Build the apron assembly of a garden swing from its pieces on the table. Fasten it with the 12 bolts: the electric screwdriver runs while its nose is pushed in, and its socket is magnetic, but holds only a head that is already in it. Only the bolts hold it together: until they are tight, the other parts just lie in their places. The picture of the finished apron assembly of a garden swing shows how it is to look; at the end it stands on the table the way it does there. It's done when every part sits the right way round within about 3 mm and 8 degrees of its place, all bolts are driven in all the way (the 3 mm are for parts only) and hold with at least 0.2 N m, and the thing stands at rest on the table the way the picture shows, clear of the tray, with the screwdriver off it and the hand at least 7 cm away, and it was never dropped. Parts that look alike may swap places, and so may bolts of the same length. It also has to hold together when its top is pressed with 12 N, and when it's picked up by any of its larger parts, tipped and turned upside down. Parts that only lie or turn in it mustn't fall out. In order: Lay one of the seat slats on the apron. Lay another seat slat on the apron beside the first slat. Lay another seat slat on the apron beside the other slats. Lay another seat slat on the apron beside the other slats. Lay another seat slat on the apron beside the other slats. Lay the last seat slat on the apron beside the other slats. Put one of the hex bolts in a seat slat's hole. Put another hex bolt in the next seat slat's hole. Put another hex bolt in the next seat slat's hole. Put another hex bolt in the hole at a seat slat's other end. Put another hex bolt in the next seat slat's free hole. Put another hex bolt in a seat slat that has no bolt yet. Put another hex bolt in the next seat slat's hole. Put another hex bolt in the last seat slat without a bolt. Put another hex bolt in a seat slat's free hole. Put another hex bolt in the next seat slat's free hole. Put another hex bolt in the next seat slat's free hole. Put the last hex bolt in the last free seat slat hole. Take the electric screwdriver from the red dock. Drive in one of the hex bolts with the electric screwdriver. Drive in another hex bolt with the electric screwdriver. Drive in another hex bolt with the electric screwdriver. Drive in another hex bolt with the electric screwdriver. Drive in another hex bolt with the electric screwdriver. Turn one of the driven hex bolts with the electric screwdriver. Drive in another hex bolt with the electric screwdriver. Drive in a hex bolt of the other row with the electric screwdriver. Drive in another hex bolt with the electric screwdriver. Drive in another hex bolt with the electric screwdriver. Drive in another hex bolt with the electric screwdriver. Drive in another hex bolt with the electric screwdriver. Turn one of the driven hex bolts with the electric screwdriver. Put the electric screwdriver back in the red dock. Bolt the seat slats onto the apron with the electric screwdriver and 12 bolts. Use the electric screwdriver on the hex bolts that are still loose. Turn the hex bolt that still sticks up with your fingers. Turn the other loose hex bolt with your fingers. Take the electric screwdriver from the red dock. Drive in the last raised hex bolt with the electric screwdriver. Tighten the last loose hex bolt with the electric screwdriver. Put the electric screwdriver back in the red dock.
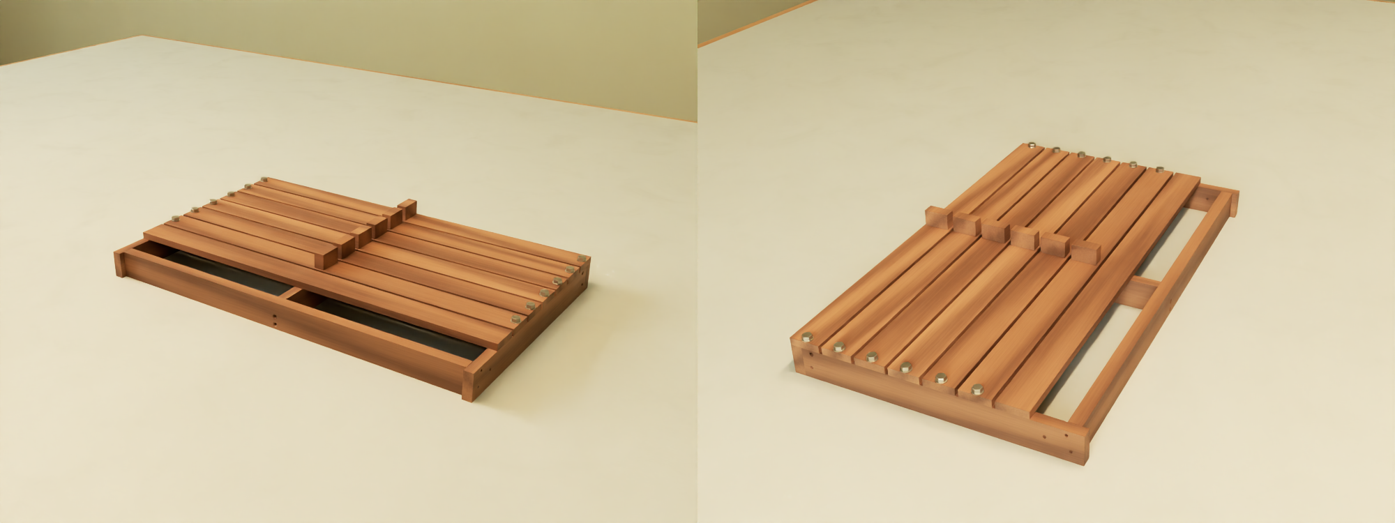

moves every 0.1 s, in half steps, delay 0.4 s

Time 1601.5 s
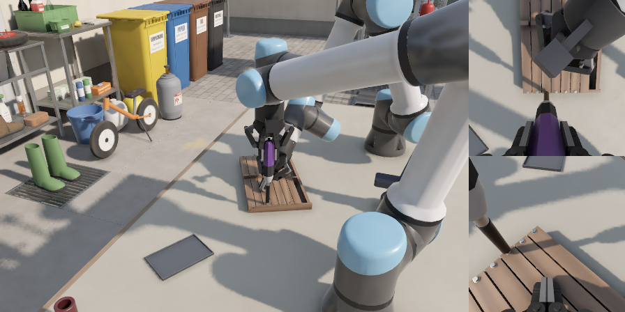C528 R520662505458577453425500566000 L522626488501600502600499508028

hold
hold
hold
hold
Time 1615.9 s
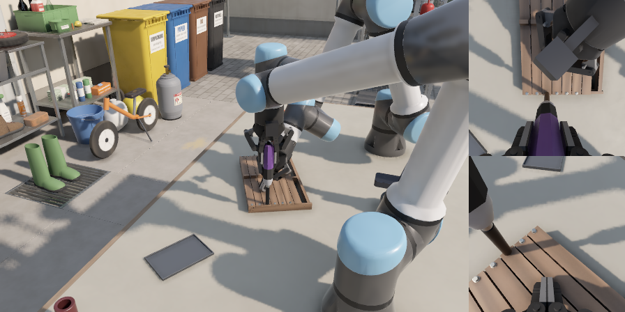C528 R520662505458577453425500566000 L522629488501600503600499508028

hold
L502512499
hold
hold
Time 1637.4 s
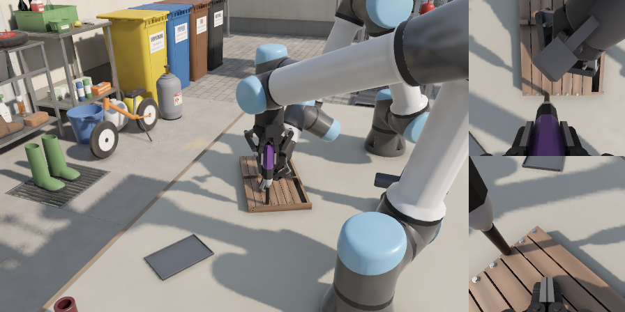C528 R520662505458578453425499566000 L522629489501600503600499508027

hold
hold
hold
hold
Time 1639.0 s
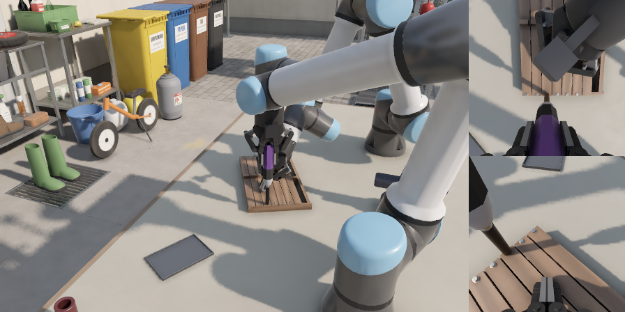C528 R520662505458578453425499566000 L522630488500600503600499508027

hold
hold
hold
L502512499
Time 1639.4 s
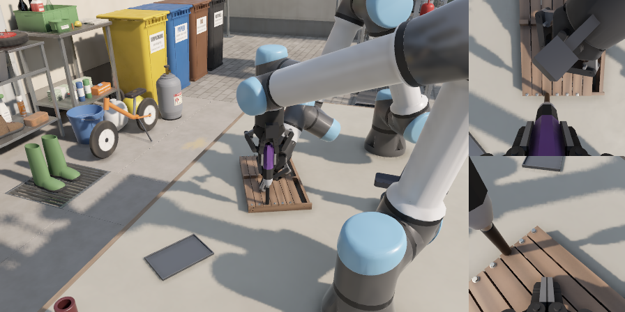C528 R520662505458578453425499566000 L522630488500600503600500508027

hold
hold
hold
hold
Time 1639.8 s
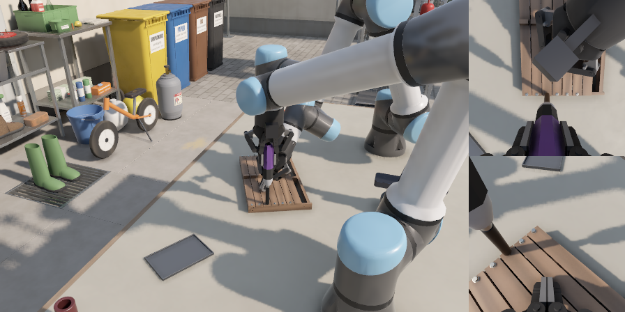C528 R520662505458578453425499566000 L522630488500600503600499508027

hold
hold
hold
hold
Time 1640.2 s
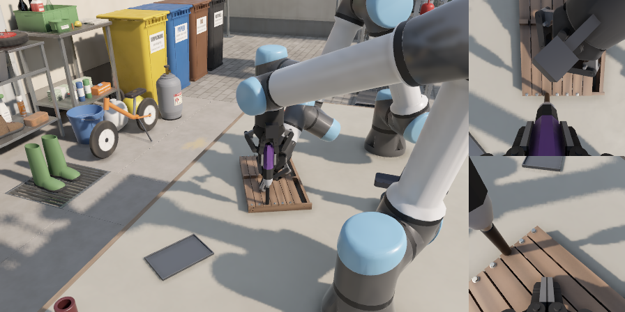C528 R520662505458578453425499566000 L522630488500600503600500508027

L501512497
hold
hold
L502512499
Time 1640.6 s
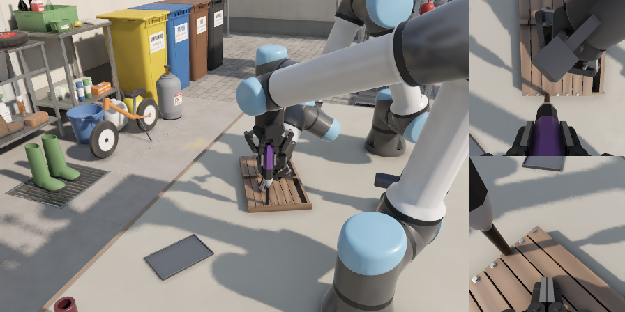C528 R520662505458578453425499566000 L522630488500600503600500508027

hold
hold
hold
hold
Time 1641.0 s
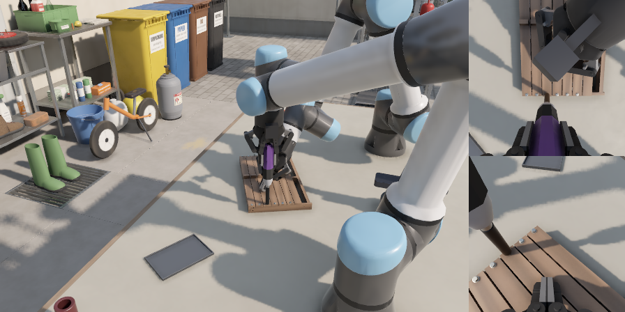C528 R520662505458578453425499566000 L522630488500600503600499508027

hold
hold
hold
hold
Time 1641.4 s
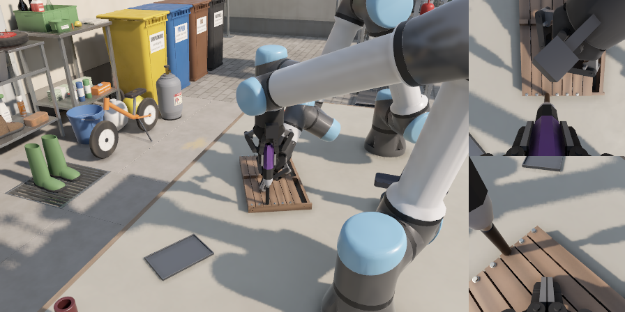C528 R520662505458578453425499566000 L522630488500600503600499508027

hold
hold
hold
R501540502
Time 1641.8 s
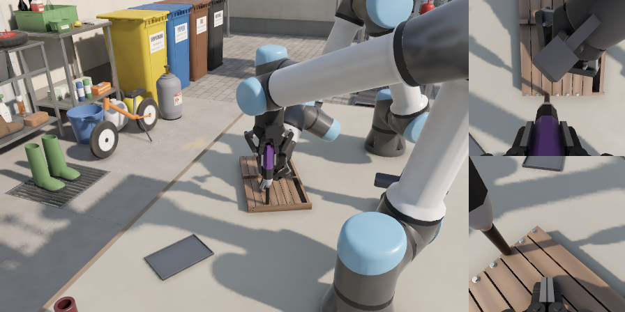C528 R520662505458578453425499566000 L522630488500600503600499508027

hold
hold
hold
hold
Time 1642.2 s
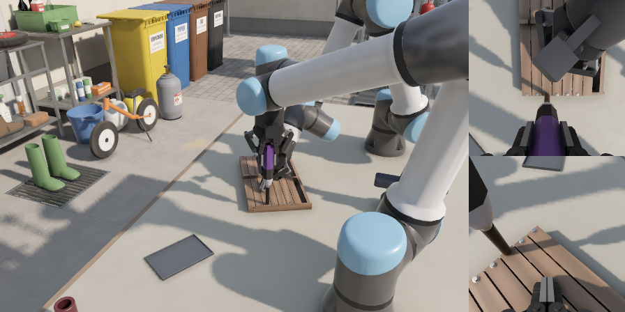C528 R520662505458578453425499566000 L522630488500600503600499508027

hold
hold
hold
hold
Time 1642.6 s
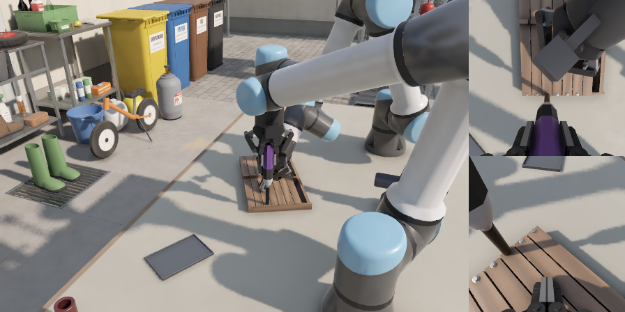C528 R520662505458577453425499566000 L522630488500600503600499508027

hold
hold
hold
hold
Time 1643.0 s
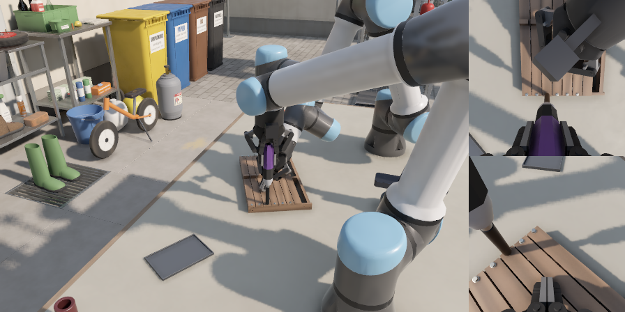C528 R520662505458577453425499566000 L522630488500600503600499508027

hold
hold
hold
hold
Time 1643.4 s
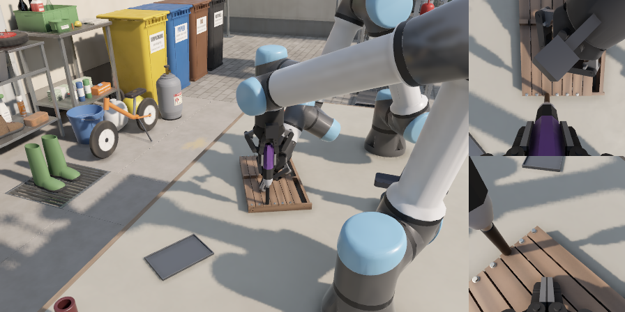C528 R520662505458577453425499566000 L522630488500600503600499508027

R501538502
hold
hold
hold
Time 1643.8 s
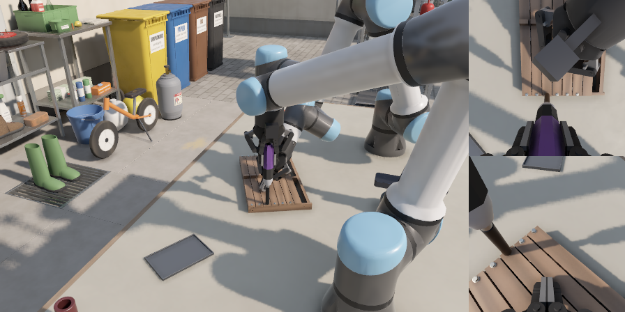C528 R520662505458577453425499566000 L522630488500600503600499508027

hold
hold
hold
hold
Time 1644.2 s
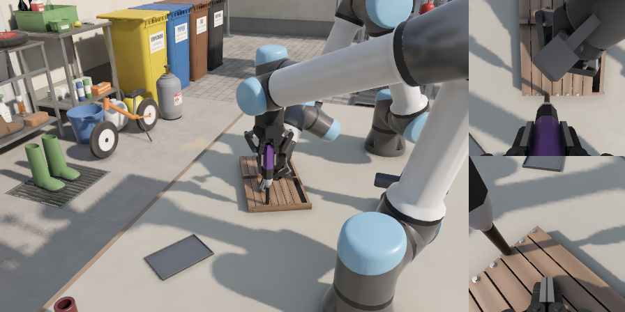C528 R520662505458577453425499566000 L522630488500600503600499508027

hold
hold
hold
hold
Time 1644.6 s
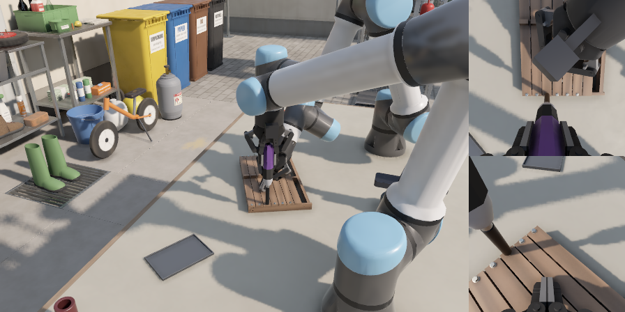C528 R520662505458577453425499566000 L522630488500600503600500508027

hold
L502512499
hold
hold
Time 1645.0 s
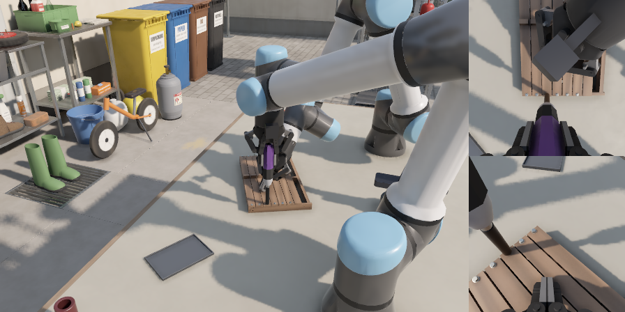C528 R520662505458577453425499566000 L522630488500600503600499508027

hold
hold
L501512497
hold
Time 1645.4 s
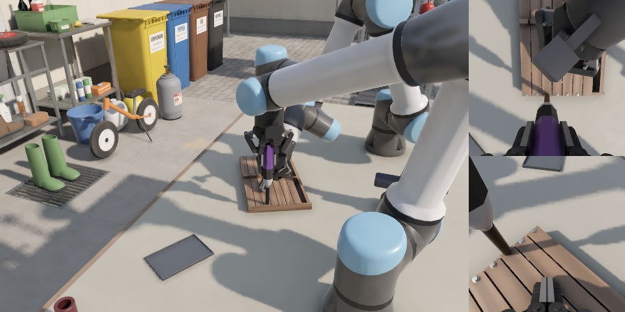C528 R520662505458577453425499566000 L522630488500600503600499508027

hold
L502512499
hold
hold
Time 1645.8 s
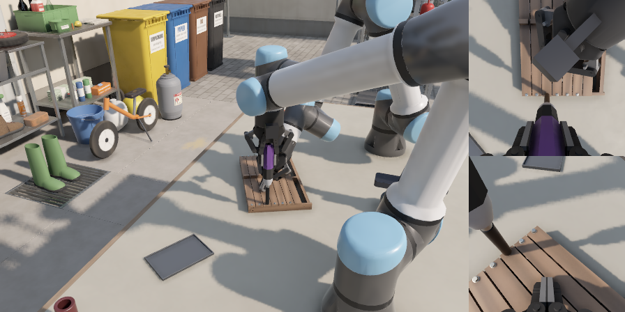C528 R520662505458577453425499566000 L522630488500600503600499508027

hold
hold
hold
hold
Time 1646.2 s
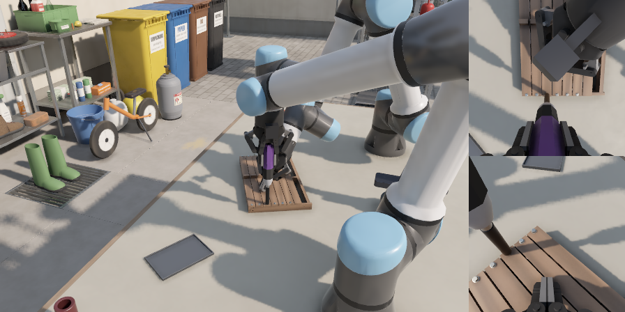C528 R520662505458577453425499566000 L522630488500600503600499508027

hold
hold
hold
hold
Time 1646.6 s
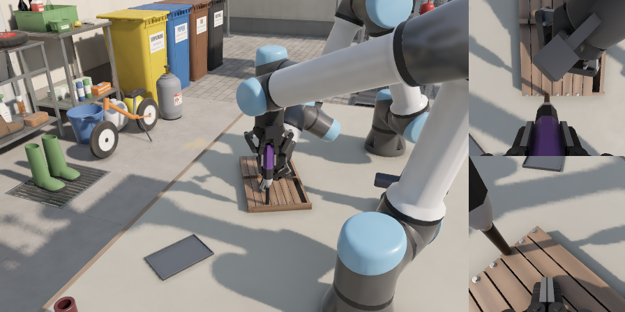C528 R520662505458577453425499566000 L522630488500600503600499508027

hold
hold
hold
hold
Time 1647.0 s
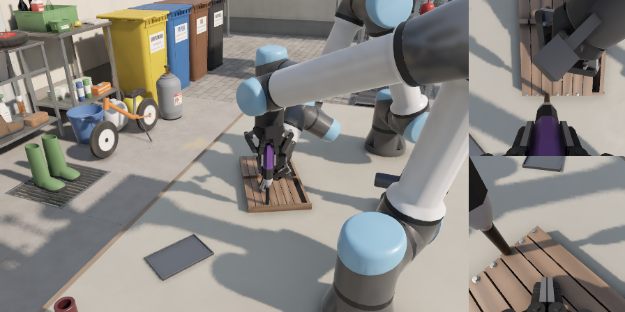C528 R520662505458577453425499566000 L522630488500600503600499508027

hold
hold
hold
hold
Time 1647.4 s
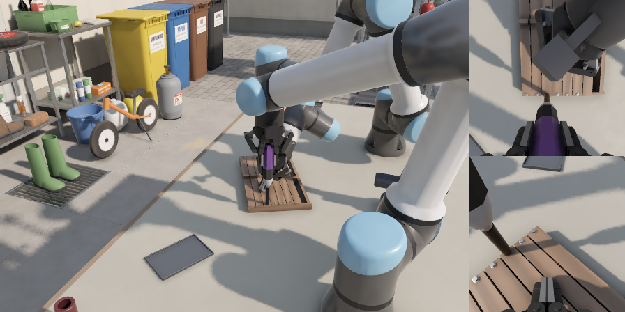C528 R520662505458577453425499566000 L522630488500600503600499508027

hold
hold
hold
hold
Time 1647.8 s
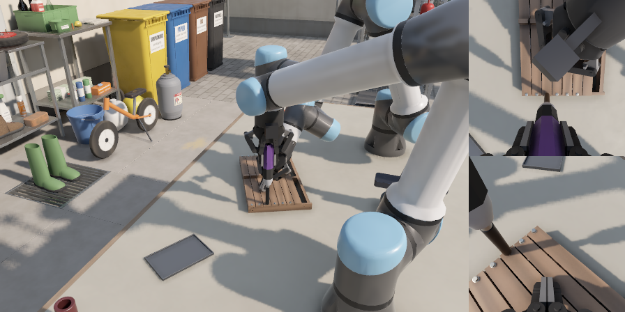C528 R520662505458577453425499566000 L522630488500600503600499508027

hold
hold
hold
hold
